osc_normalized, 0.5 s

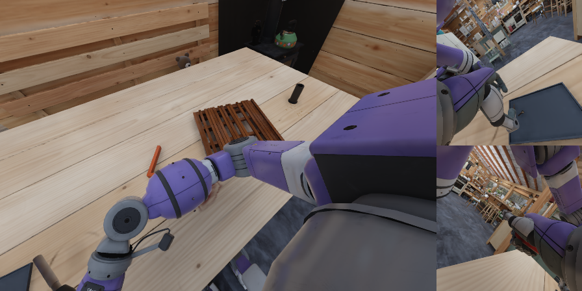R 174 200 91, -35 47 -81, -53 61 59, 0, tips 67 94 80, 21 33 68, 5 33 68, -11 32 65. L 379 387 42, -12 0 -99, 99 9 -12, 27, tips 16 -16 108, 16 -74 108, 7 -43 74, -10 -40 66. Base. Head -38 54. Camera 160 -45 491, 47 -37 -81, -62 -79 0

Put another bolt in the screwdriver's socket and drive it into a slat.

[0.000, 0.000, 0.000, 0.000, 0.000, 0.000, 1.00, 0.000, 0.000, 0.000, 0.000, 0.000, 0.000, 0.000, 0.000, 0.000, 0.000, 0.000, 0.000, 0.088, -0.020, 0.004, 0.004, -0.054, 0.000, 0.82, 0.005, -0.041, -0.003, 0.008, 0.049, -0.004, 0.000, 0.000, 0.000, 0.000, 0.000, 0.000, 0.000, 0.000, 0.000, 0.000, 0.000]
